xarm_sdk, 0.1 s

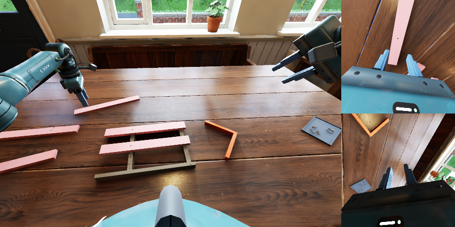R 450 -298 276, 63 12 -76, 56 61 56, 32. L 615 392 66, 0 -2 -100, -92 -40 1, 48. Base. Head 0 42. Camera 113 0 435, 74 0 -67, 0 -100 0
right.set_servo_cartesian([450.3, -297.7, 276.5, 143.8, 18.7, 124.0])
right.set_gripper_position(244)
left.set_servo_cartesian([615.0, 391.5, 65.9, 179.4, -1.0, -66.4])
left.set_gripper_position(370)
base.move(0.0, 0.0, 0.0)
head.move(0.0, 42.0)

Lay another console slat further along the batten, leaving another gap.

right.set_servo_cartesian([449.9, -297.3, 276.8, 143.8, 18.6, 124.0])
left.set_servo_cartesian([621.3, 397.3, 45.2, 180.1, -0.2, -66.1])
head.move(0.0, 42.1)
